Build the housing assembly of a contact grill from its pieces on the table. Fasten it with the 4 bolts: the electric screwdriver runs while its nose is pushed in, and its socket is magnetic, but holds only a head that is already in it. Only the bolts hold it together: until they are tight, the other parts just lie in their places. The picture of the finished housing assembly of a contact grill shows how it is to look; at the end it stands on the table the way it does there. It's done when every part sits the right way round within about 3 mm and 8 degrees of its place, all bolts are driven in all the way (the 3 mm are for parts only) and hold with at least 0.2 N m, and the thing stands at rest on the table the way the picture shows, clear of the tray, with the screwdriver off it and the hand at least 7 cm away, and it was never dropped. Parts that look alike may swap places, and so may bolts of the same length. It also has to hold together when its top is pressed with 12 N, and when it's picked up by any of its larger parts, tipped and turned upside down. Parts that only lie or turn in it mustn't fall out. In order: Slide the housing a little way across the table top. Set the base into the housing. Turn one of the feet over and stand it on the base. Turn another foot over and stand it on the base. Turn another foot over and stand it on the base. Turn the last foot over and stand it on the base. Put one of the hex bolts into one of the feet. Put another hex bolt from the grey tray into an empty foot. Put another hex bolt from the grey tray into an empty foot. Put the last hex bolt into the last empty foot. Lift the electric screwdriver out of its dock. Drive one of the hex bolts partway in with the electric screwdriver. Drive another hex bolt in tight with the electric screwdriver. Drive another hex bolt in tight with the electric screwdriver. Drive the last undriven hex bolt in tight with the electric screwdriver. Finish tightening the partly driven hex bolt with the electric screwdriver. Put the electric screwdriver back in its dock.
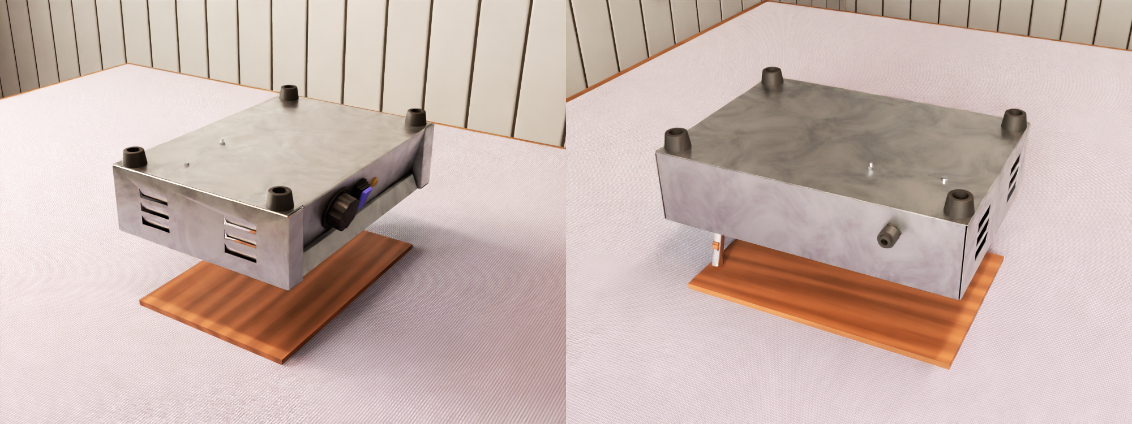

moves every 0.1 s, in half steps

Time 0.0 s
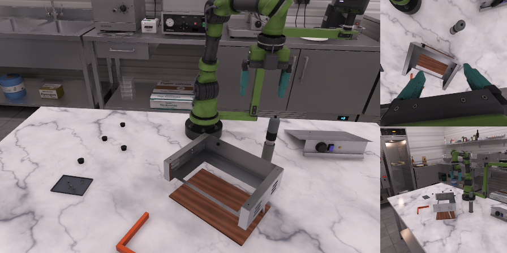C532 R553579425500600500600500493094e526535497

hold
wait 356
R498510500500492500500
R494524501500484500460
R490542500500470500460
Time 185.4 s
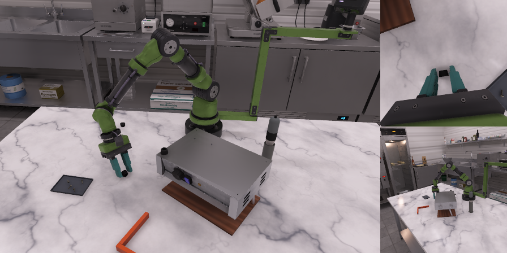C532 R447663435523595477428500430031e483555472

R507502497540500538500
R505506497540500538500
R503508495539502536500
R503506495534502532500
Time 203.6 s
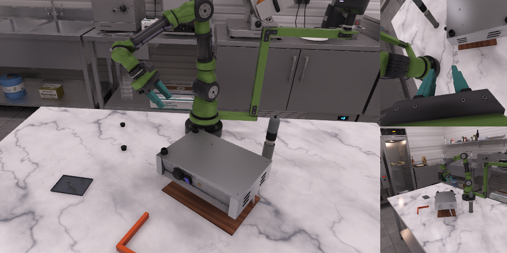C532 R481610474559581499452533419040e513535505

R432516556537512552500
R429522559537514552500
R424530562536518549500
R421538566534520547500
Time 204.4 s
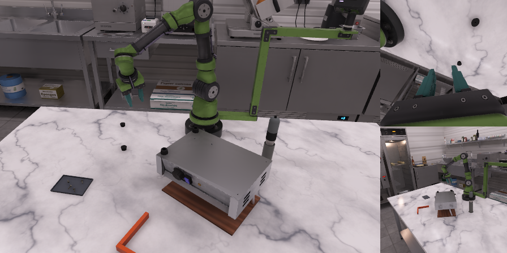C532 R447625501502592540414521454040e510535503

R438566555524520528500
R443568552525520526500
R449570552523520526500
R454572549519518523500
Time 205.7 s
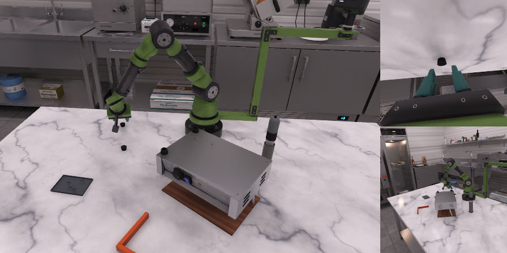C532 R427657521488574566402500481040e480552482

hold
hold
hold
hold
R500500500502500500500
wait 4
R502510500
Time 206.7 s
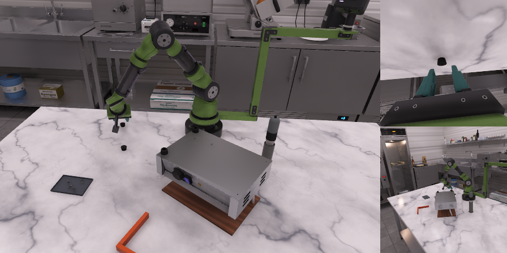C532 R427657521487574566402500481040e480552481

R502522499
R502526499
R500524498
R500516498
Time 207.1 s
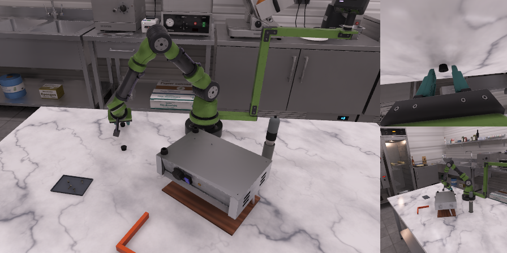C532 R427662521488574566402500481040e477555479

hold
hold
R500500500500500500477
hold
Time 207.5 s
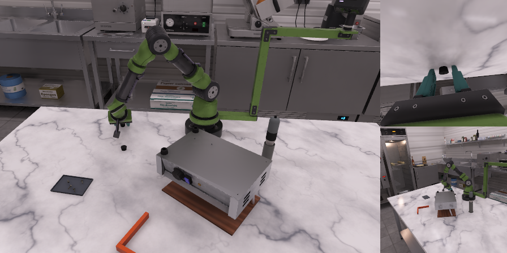C532 R427663520487574566402500481037e477556479

hold
hold
hold
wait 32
R502496500
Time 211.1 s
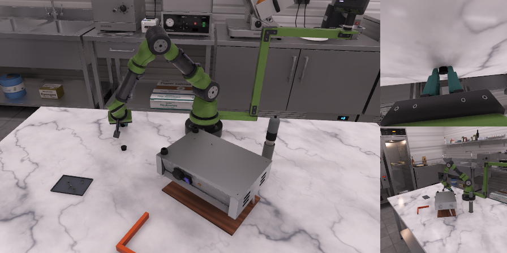C532 R427663520487574566402500481022e477556479

R505480497499500498500
R512460493497500495500
R528442486494500490500
R544430477491500488500
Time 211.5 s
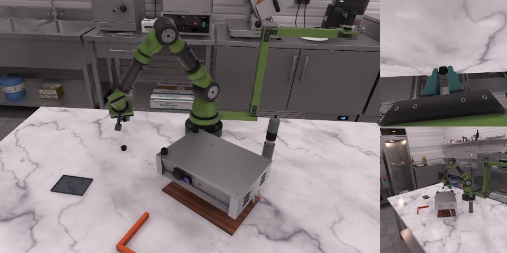C532 R432653518491577563402504481022e483549483

R553422473489500485500
R558420470490500481500
R560424465488500481500
R558426460485500478500
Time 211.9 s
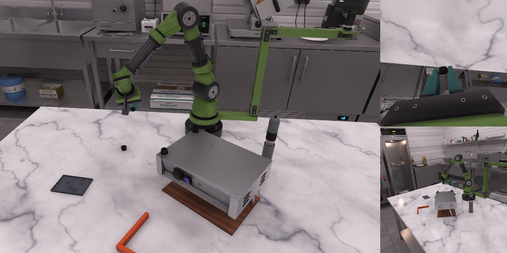C532 R444636511501583556403515479022e499539494

R557428456481498475500
R557434448477498474500
R556442437468496470500
R552456428460492468500
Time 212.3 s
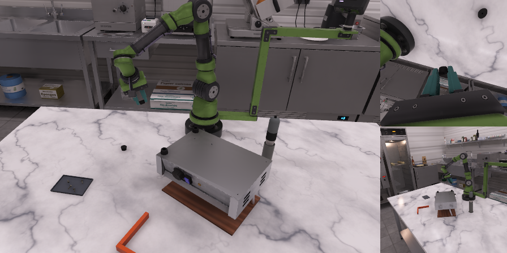C532 R457622498517591537409529471022e511535503

R538482414452490468500
R521508402448488469500
R504532402450488476500
R491546408453490483500
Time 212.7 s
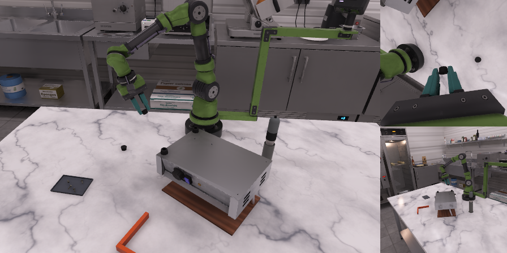C532 R460625478534594505419532452022e507536501

R481556412456490488500
R476562416461492491500
R471564421464494494500
R471564423466494496500e433534472
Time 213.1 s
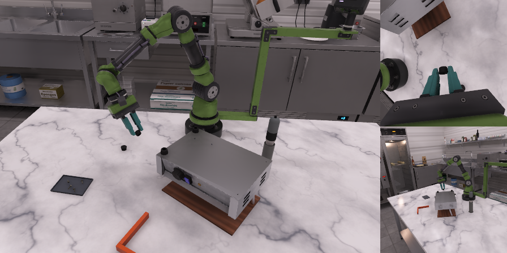C532 R455638460541589481424522439022e494541491

R472566424467494499500
R472568424469496499500e439544463
R474568426471496500500
R474564434473496500500
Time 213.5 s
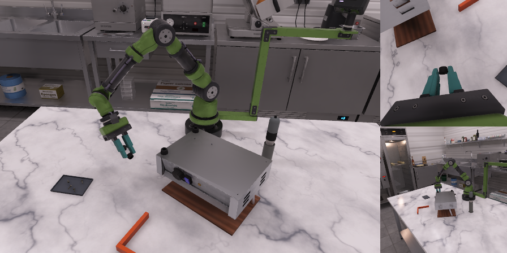C532 R450652444544582464427509432022e480551484

R478558446477498501500
R483550459484500500500e466542470
R489542475489500502500
R493532488494500501500e486524480
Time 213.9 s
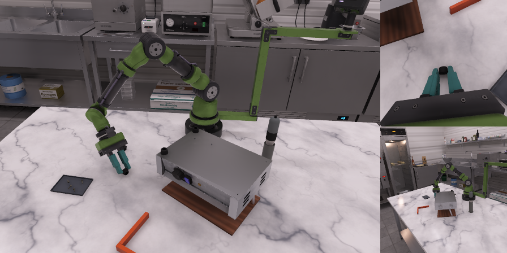C532 R447661436544578456428501431022e472560479

R497518495
hold
R500502500
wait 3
R500502500500500502514
R500502500500500502508
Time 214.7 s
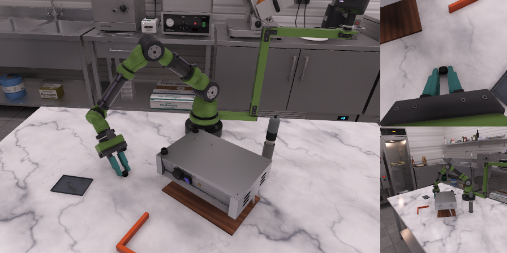C532 R446663436544577454428500431022e471561478

hold
hold
hold
hold
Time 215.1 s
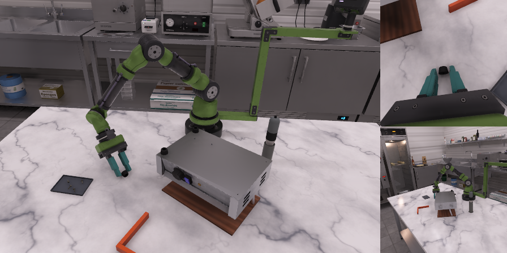C532 R446663436544577454428500431030e471561478

R502500500503500503500
R502498499514500511500
R505498495524500522500
R506496493532500530500
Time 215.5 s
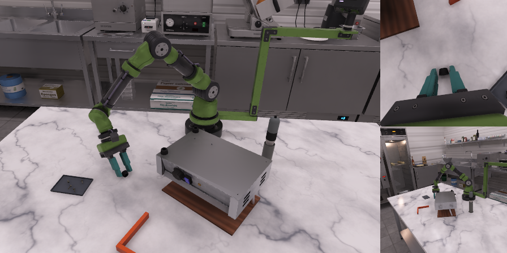C532 R447663435534587465428500431030e477558475

R505496495539500536500
R507500496540500538500
R507504496540500538500
R503506495540500538500
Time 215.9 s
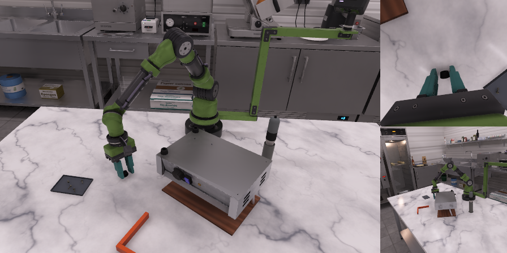C532 R448663434507600494428501431030e494554465

R503508497537500535500
R503506497532500530500
R501506496523500524500
R500504498511500513500
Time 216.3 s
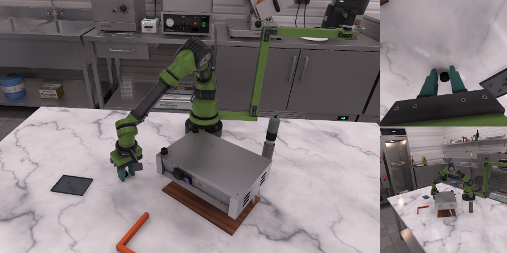C532 R449665433486598515428500431030e508558455

hold
hold
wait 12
R500500498500500500486
hold
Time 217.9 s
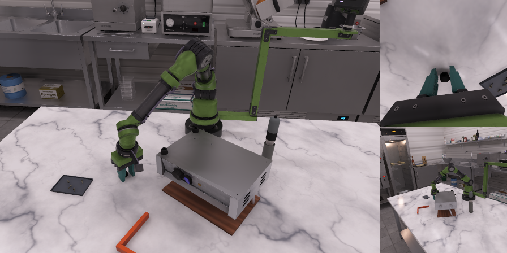C532 R449665433486598516428500431030e509559454

hold
hold
hold
hold
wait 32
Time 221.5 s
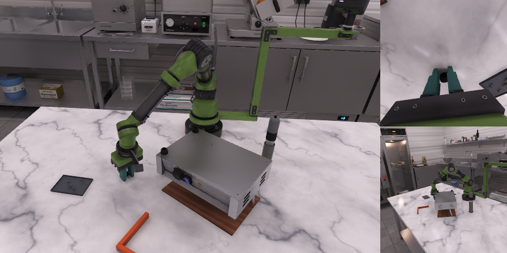C532 R449665433486598516428500431021e509559454

R500482498
R501460494500498498500
R512444474500496490500
R526436451502492482500
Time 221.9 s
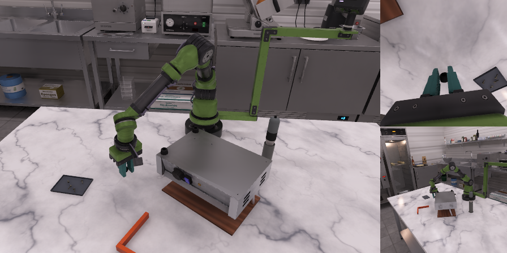C532 R451655429490598515430504429021e510556456

R535436436503488478500
R541436429502486476500
R547440429500486473500
R554444428500486471500
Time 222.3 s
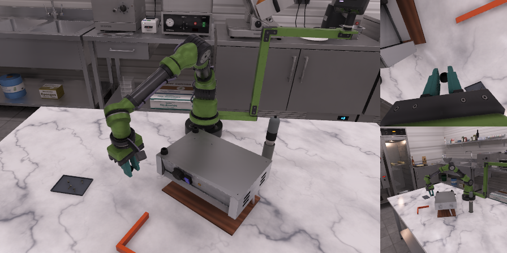C532 R460641414507598516440517422021e508557456

R558448427499486471500
R563450430499486469500
R569452434497486467500
R572452437496486466500
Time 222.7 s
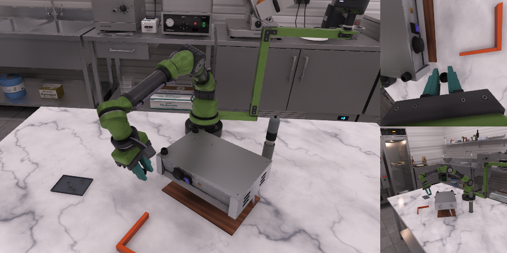C532 R475630398528594517455529416021e504563452

R578456440496484466500
R585460442494484464500
R593464446493486461500
R596466448493486459500
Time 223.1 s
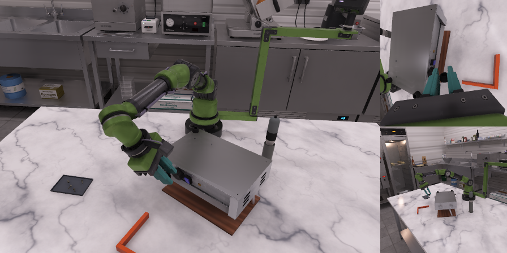C532 R494621386551584518474535410021e499572446

R599466453492484455500
R602466460488484452500
R604470467485484447500
R605476471483484441500
